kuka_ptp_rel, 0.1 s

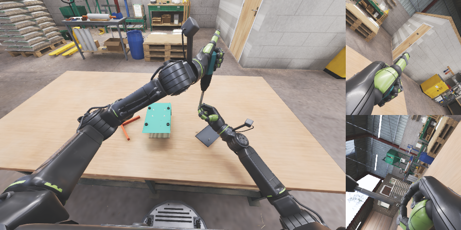R joints 9 31 -21 104 136 -20 4, 498 -93 990, 11 94 32, 99 -10 -4, 0, tips 18 39 106, 19 51 108, 6 44 67, -10 41 59, -21 40 54. L joints 69 9 -56 108 17 -58 134, 505 -166 1216, 20 -98 -6, -98 -20 0, 0, tips 65 -96 79, 22 -37 71, 5 -35 73, -11 -34 73, -29 -48 79. Torso joints 400. Base. Head 2 47. Camera 103 1 1368, 68 2 -73, 3 -100 0

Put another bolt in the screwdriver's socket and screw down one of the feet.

R: GRIP(0.4)
L: PTP_REL {A1 -0.32, A2 0.11, A3 -0.05, A4 0.08, A5 -0.21, A6 0.19, A7 -0.02}
